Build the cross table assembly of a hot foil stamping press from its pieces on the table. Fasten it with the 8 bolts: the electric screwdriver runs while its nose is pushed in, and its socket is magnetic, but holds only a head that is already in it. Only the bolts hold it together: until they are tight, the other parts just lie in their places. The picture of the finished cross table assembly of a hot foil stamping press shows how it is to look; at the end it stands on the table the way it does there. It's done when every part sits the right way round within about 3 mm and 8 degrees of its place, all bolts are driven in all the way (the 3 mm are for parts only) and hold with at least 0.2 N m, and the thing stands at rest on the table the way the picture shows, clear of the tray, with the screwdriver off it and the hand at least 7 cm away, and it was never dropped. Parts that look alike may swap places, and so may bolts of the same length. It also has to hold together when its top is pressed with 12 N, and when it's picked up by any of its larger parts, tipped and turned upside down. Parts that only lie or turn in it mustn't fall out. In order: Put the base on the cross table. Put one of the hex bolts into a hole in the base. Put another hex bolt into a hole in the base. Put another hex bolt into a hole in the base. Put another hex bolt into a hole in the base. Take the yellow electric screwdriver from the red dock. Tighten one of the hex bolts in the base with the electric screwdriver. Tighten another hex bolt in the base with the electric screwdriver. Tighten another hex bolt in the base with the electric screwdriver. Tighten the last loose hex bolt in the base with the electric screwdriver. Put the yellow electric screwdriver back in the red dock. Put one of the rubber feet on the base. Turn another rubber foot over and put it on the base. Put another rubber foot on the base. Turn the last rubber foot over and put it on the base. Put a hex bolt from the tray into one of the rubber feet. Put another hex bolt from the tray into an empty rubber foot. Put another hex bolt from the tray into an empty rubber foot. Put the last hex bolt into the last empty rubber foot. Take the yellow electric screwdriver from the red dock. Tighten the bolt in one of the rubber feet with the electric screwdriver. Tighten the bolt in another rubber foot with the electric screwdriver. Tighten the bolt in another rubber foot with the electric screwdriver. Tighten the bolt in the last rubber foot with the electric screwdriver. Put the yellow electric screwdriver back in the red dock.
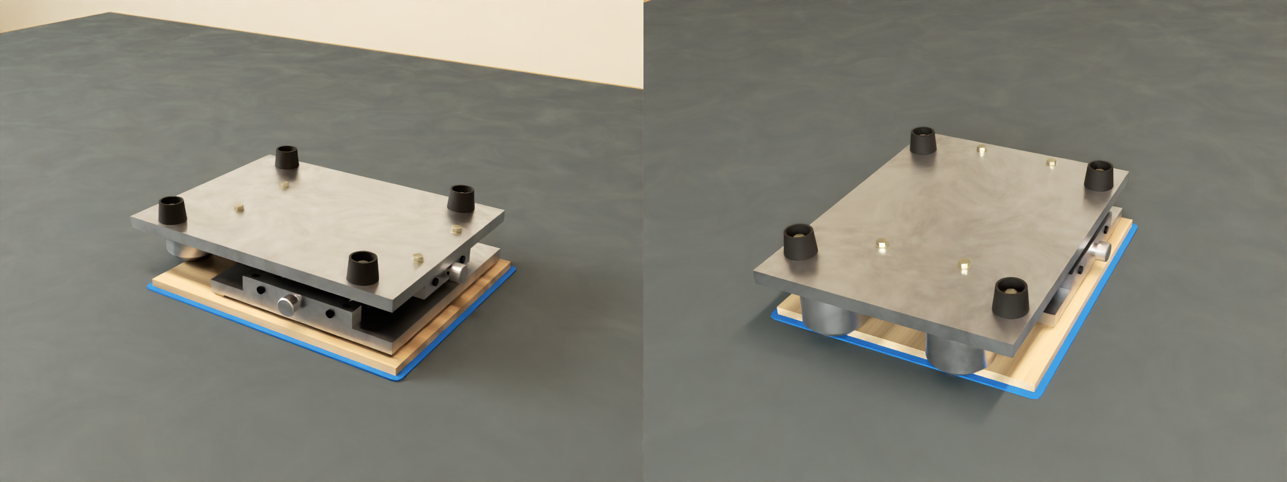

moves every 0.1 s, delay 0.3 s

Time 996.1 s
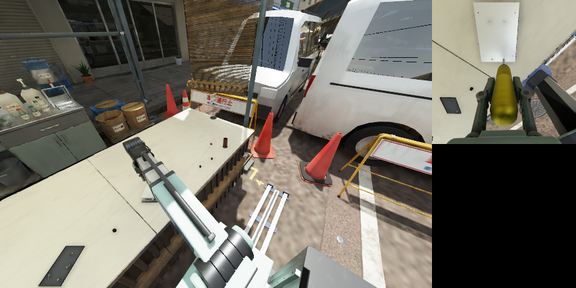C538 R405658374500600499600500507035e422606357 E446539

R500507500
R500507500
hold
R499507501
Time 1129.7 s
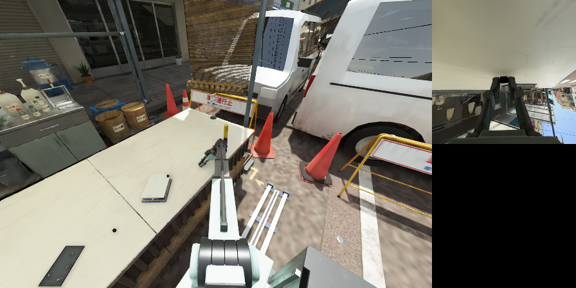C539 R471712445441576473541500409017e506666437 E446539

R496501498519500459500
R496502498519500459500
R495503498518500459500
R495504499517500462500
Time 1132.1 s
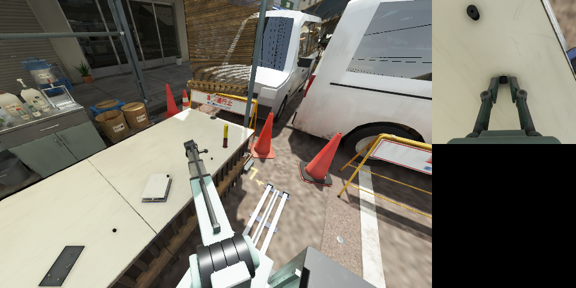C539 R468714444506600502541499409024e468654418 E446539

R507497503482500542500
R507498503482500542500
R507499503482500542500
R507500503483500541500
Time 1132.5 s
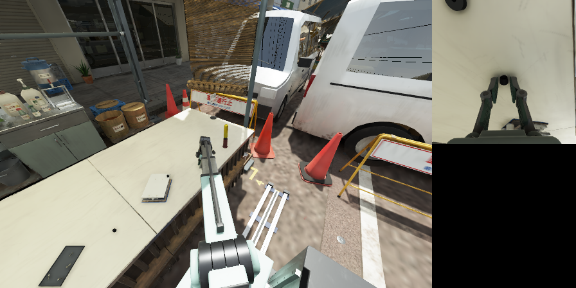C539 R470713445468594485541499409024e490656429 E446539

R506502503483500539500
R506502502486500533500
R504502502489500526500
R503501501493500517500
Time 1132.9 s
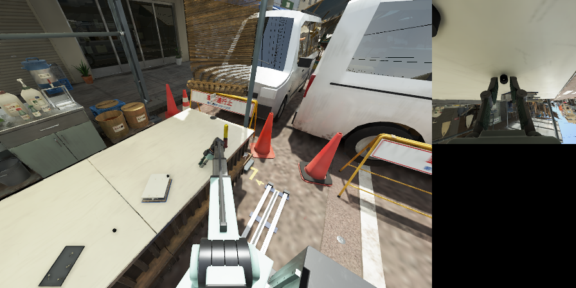C539 R472713446432567470541500409024e510670438 E446539

hold
R501501500498500504500
hold
hold
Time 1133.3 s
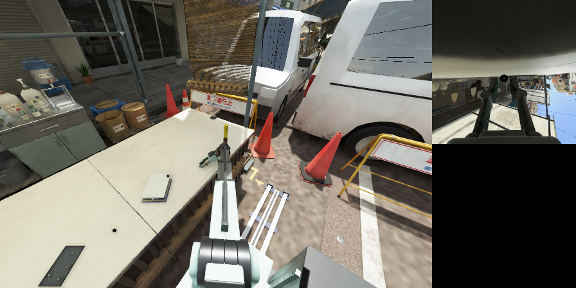C539 R473714446419546464541501409024e518681442 E446539

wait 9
R500501500
R500503500
hold
R500503500
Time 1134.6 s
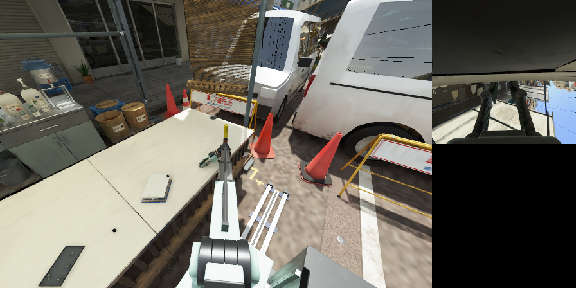C539 R473714446418545464541501409024e518681443 E446539

R500502501
R500502501500500500489
hold
hold
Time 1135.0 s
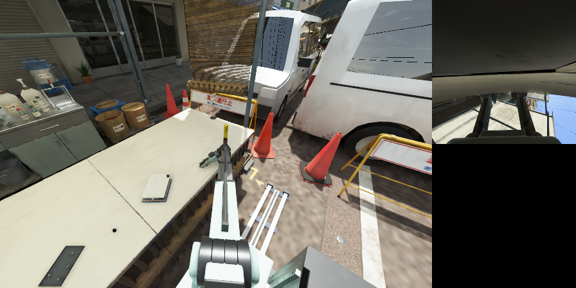C539 R473715446418544464541501409024e518682443 E446539

R500501500
hold
hold
hold
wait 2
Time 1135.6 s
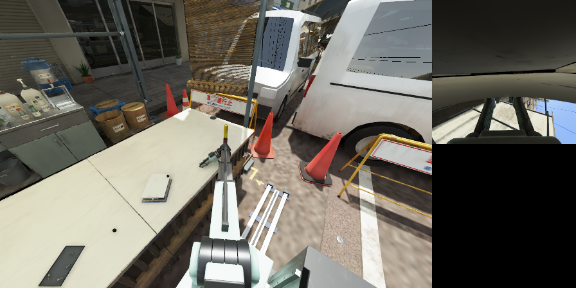C539 R473715447418544464541501409015e518682443 E446539

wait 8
R500497500
R500491499501500499500
R497482495503499496500
R492473489505498492500
R483470478509497486500
R474470469513496480500
R466474460516495476500
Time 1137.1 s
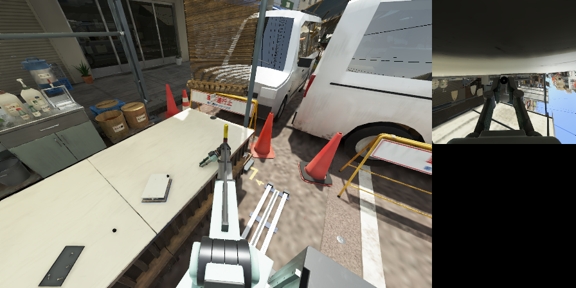C539 R473711445420548464541501409015e516677441 E446539

R461478455518495473500
R458483451519495472500
R456485450519495472500
R456487450519495473500
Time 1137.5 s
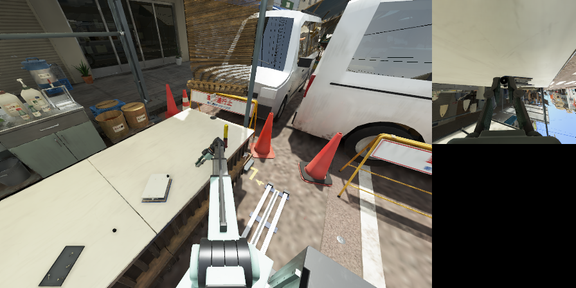C539 R463702435435570470546505412015e500658427 E446539

R456488450519495473500
R457489450519495473500
R457489450519495472500
R458490449519495472500
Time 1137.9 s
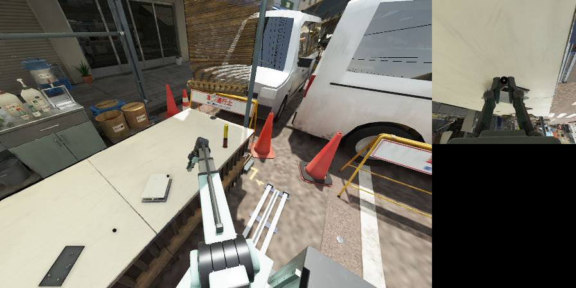C539 R447697417465593486554507416015e476644403 E446539

R458491449519494472500
R459493448519494473500
R458495448519494473500
R458498449518495473500
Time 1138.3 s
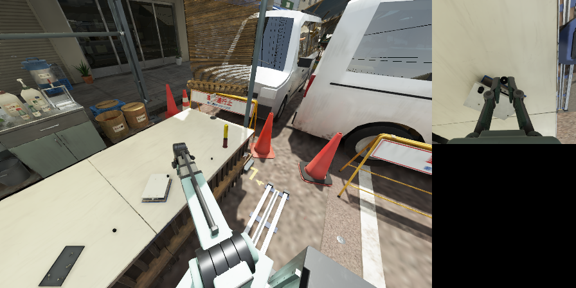C539 R434694400496600505561506421015e452637379 E446539

R457502451518495473500
R462509458516496475500
R468515466514496479500
R479517477510497486500
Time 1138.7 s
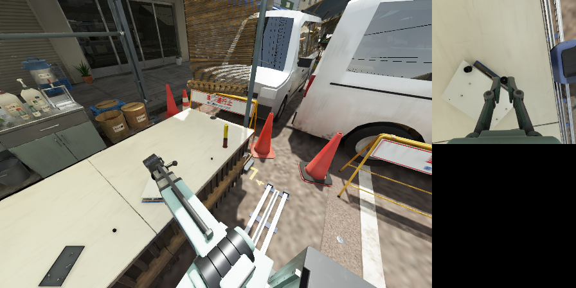C539 R420694384524594525567502426015e428639356 E446539

R488515486506498492500
R495510493
R498506497
hold
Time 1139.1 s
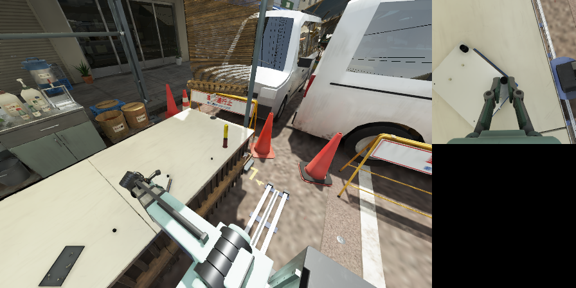C538 R412692377537586536569500428015e411641342 E446539

hold
hold
hold
R500500500500500499500
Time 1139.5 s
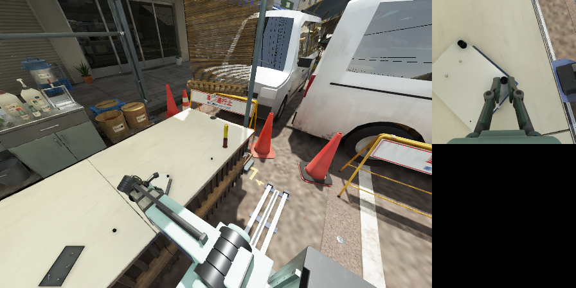C539 R413700376538585536570500428015e412648342 E446539

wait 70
R500501500
R500504499499500500500
R500506499
R500507499498500499500
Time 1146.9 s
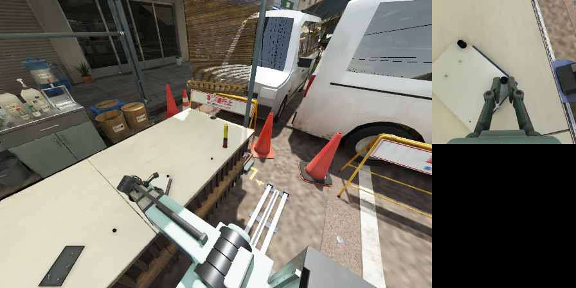C539 R413700376539585536570499428015e412649342 E446539

R500506499
hold
hold
hold
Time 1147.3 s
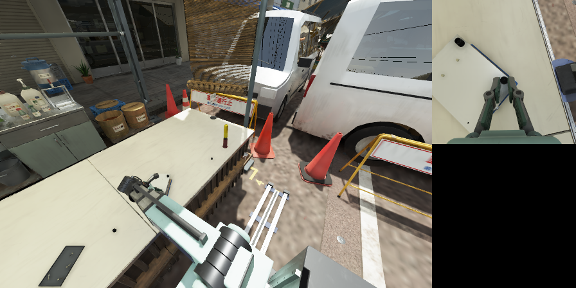C539 R413702376539585535570497428015e411650342 E446539

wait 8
R500502500
R500504500
R500506500
hold
hold
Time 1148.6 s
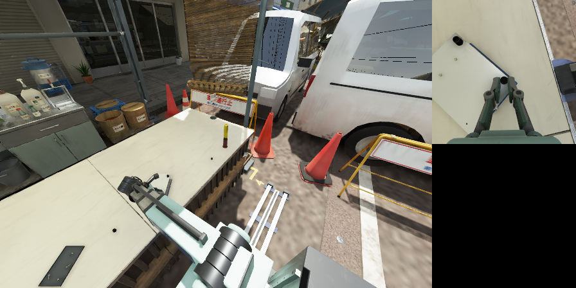C539 R413703376540585535570497428015e411651342 E446539

hold
hold
hold
hold
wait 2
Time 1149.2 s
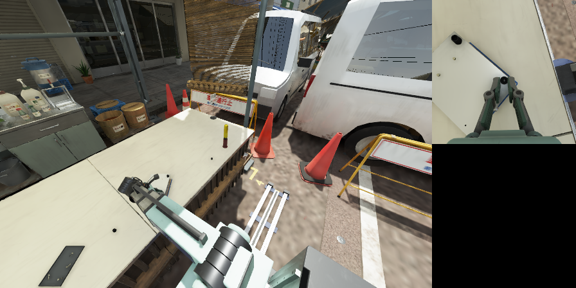C539 R413704376540585535570497428015e411652342 E446539

hold
hold
hold
R500501500500500500512
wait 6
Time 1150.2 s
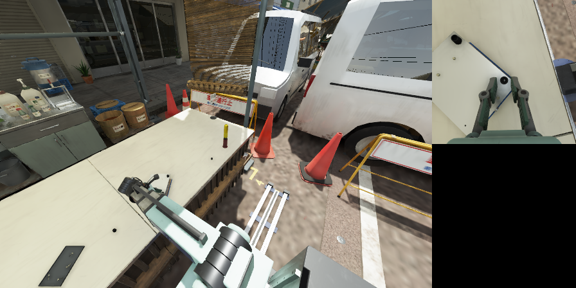C539 R413704376540585535569497428027e411652342 E446539

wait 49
E511503
E536510
E571520
E603529
E625535
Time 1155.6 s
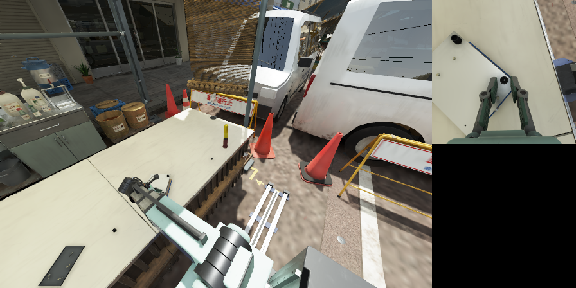C539 R413704376539585535569497428027e411652342 E447539

E632536
E622534
E596527
E560517
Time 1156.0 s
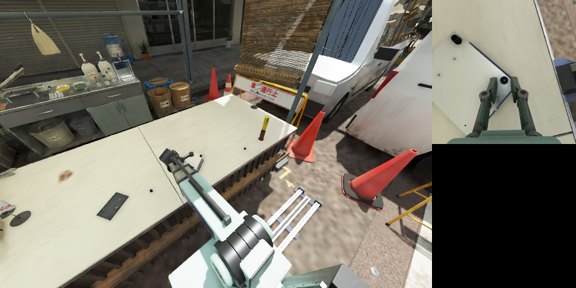C544 R457701397548585522546497411027e445649365 E471546

hold
hold
hold
hold
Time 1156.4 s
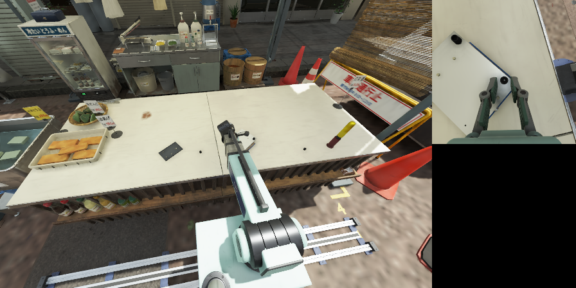C552 R543700402553585497498497400027e518648379 E493552

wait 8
R500499500
R500495500
R498489500500500501500
R493480501500500503500
R483474502501500505503
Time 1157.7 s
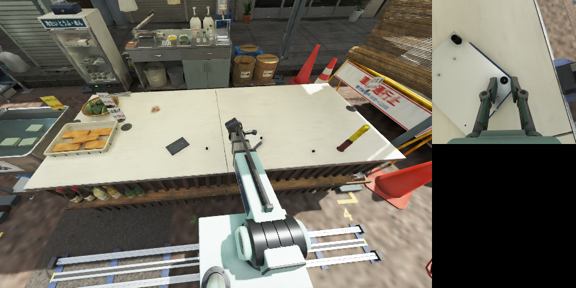C553 R555694393552585493491497400027e527642372 E495552

R467474503501500508500
R452479503501500511500
R441488504501500513500
R436494506502500514500
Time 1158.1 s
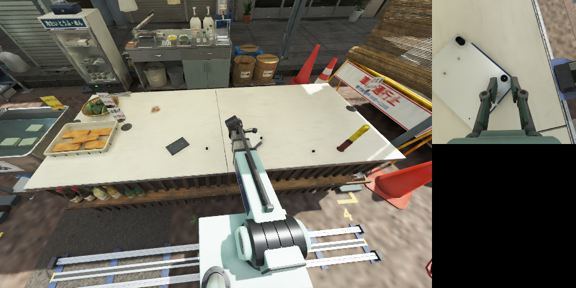C553 R552688393549587493491497400031e526635372 E495552

R432500507502500514500
R431503508502500515500
R431507507501500515500
R431510507501501515500
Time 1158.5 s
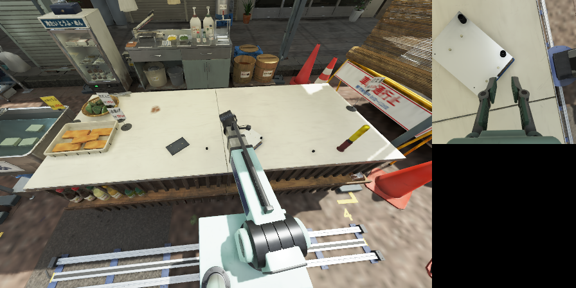C553 R531684395536593495492498400030e516630373 E495552

R431513506502501515500
R433516506502501515500
R435520505502500515500
R440525505502500515500
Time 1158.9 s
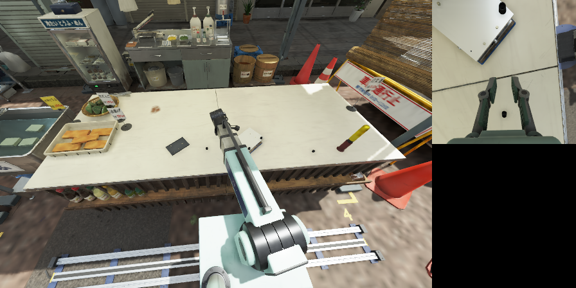C553 R510686397521598497492499400030e505630375 E495552

R449529504501500513500
R460530503501500511500
R475525503
R487519502501500505500
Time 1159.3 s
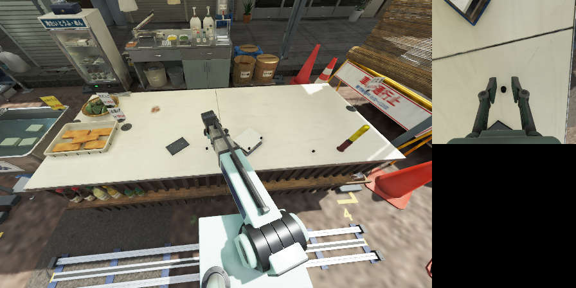C553 R492692399508600499492499400030e495634376 E495552

hold
R498505500
hold
hold
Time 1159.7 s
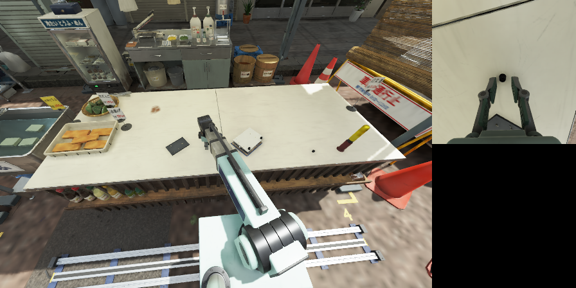C553 R484700400500600500492500400030e493640377 E495552

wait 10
R501502501
R501504502
R501508502
R500511502
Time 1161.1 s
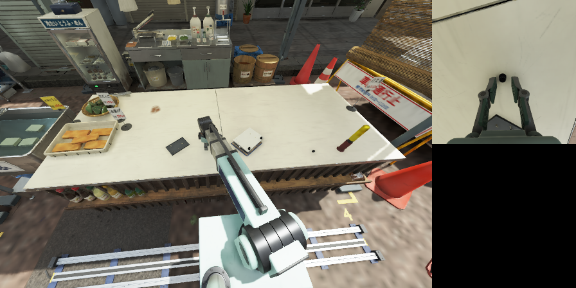C553 R484701400499600500492500400030e493641377 E495552

R500512502
R500512502
R500509501
hold
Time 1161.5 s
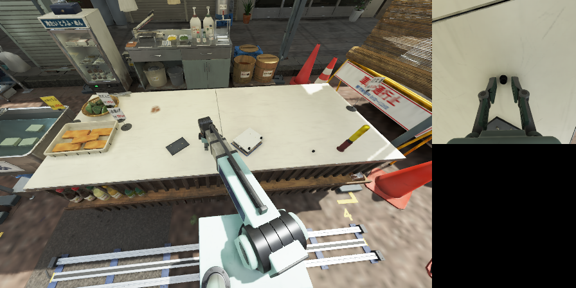C553 R484704400499600500492500400030e493643377 E495552

R500503500
hold
R500501500500500500483
hold
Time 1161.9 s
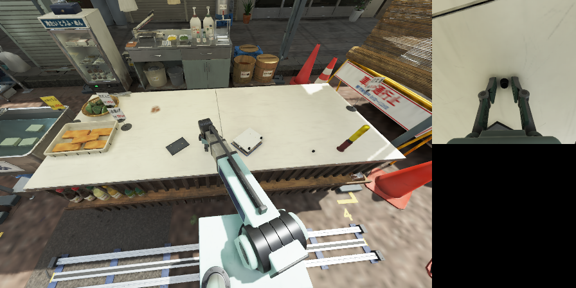C553 R484706401499600500492500400030e493645378 E495552

hold
hold
hold
hold
hold
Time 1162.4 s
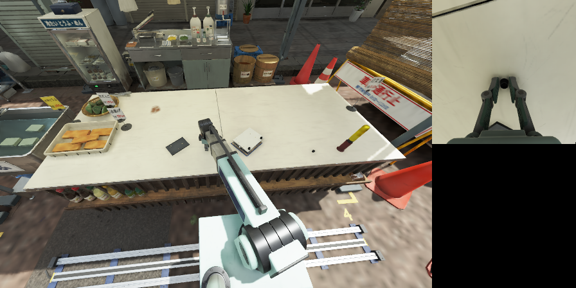C553 R484706401499600500492500400016e493645378 E495552

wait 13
R500499500
R500495500
R503485501
R508474502
R519466506
R532462509
R545465512
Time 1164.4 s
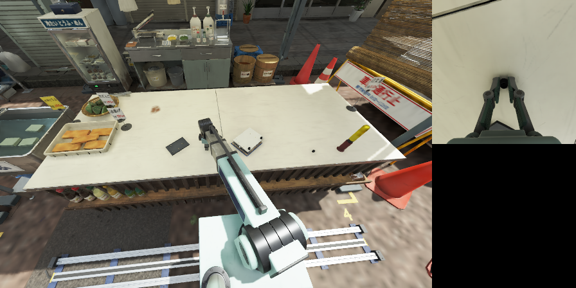C553 R485702401499600500492500400016e494642377 E495552

R554469514
R559474515
R560479516
R561482516
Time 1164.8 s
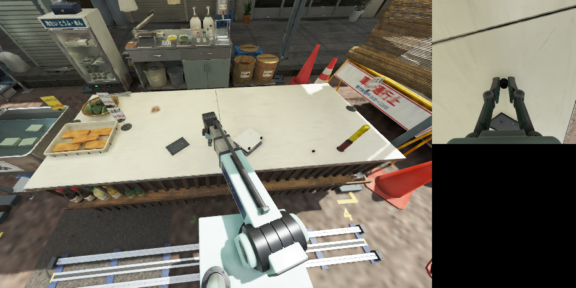C553 R495692404499600500492500400016e504632380 E495552

R563486517
R563491516
R563497516
R555506514
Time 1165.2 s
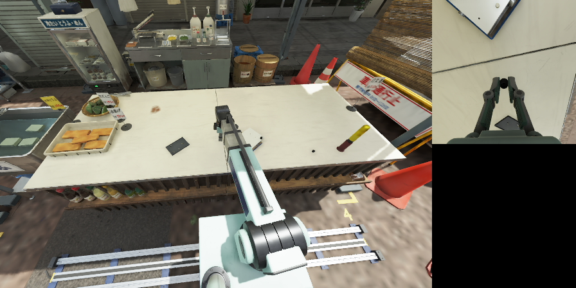C553 R513685408498600500492500400016e520627384 E495552

R545515511
R531519507
R517518504500500499500
R508512501
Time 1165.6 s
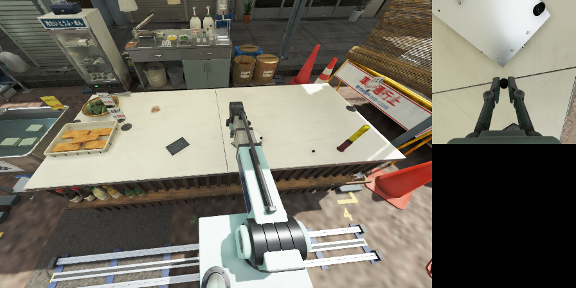C553 R532685413498600500492500400016e535628388 E495552

hold
R501502500
hold
hold
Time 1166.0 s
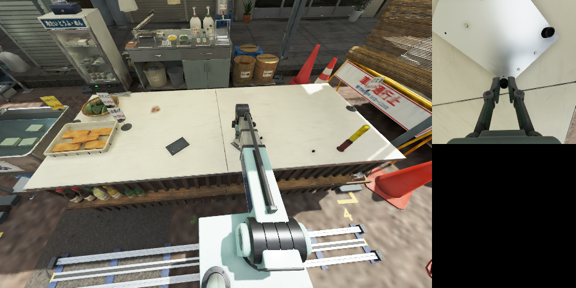C553 R538690414499600500492500400016e539632389 E495552

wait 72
R500501500
R499504500499500500500
R499507500
R499510501498500501500
R499511500
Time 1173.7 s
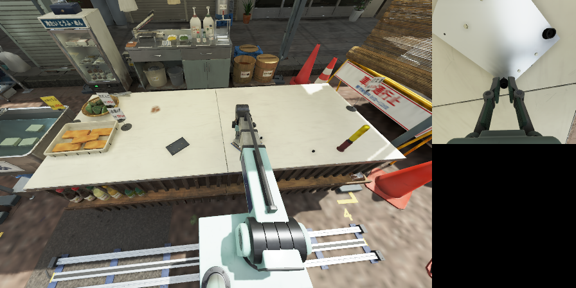C553 R538690414499600500492500400016e539632389 E495552

hold
hold
R500501500
hold
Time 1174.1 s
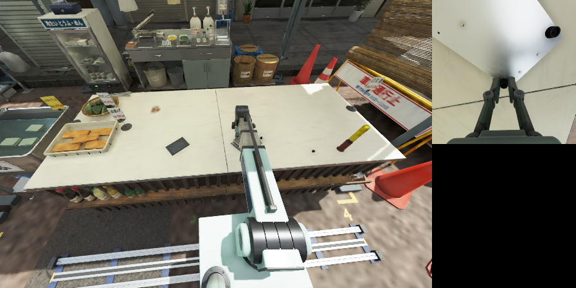C553 R538693414498600498492498400016e539635390 E495552

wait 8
R500501500501500499500
R500502501503500498500
hold
R500502500
hold
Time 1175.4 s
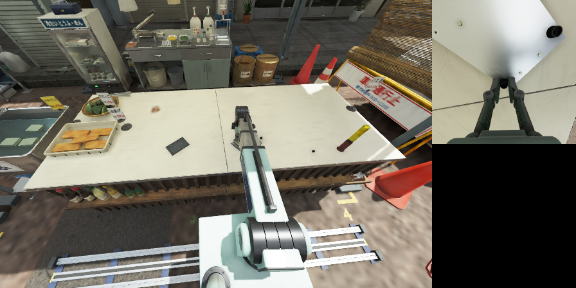C553 R538694414499600499492499400016e538635390 E495552

hold
hold
hold
hold
